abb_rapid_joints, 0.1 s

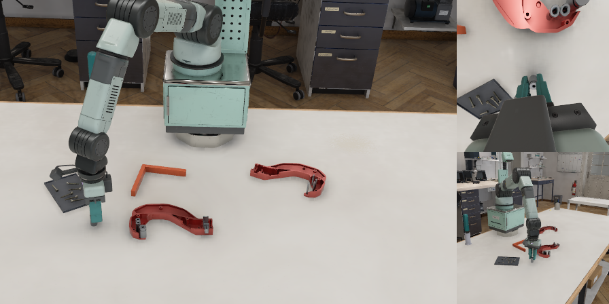R joints 27 62 -2 88 3 30 -135, 468 -285 34, 0 0 -100, 97 23 0, 17. Camera 1730 -38 1091, -83 6 -56, 4 100 5
MoveAbsJ [27.2,61.9,-2.0,88.3,3.4,30.0,-134.8], vmax, fine, tool0;
g_MoveTo 17.4;

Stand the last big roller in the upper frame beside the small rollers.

MoveAbsJ [27.4,59.7,-1.9,89.2,3.1,31.2,-134.7], vmax, fine, tool0;
g_MoveTo 12.5;
